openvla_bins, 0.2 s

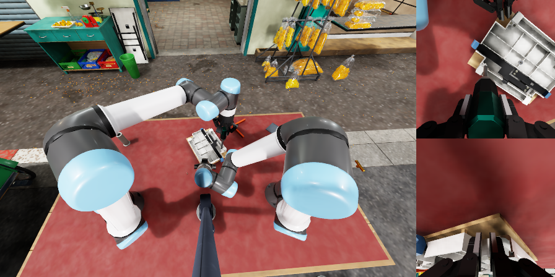R -16 164 868, 2 -2 100, -100 -1 2, 9. L 87 -42 763, 0 57 82, -90 -36 25, 33. Camera 852, 0 -56 -83

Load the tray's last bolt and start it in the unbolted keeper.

128 131 133 128 128 128 29 128 128 128 128 128 128 0
